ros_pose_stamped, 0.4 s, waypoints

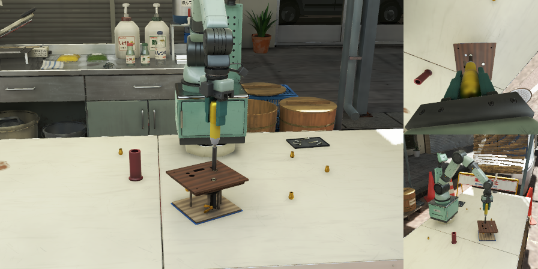R 459 -37 265, 1 -2 -100, 82 57 0, 35. Camera 1838 -210 707, -94 9 -33, 9 100 1
pose: {position: {x: 0.4587, y: -0.0368, z: 0.2647}, orientation: {x: 0.461, y: 0.887, z: -0.005, w: 0.006}}
gripper: {position: 0.0348}

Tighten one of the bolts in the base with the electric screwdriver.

pose: {position: {x: 0.4587, y: -0.0347, z: 0.2591}, orientation: {x: 0.461, y: 0.887, z: -0.001, w: 0.004}}
gripper: {position: 0.0248}
